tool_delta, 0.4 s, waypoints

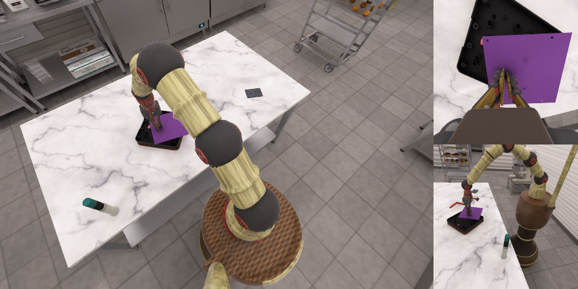R -325 873 597, 0 100 0, 94 0 35, 6. Base. Camera 989, 0 88 48, 100 0 0

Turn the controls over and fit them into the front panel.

R502506498500500464495 B500500500
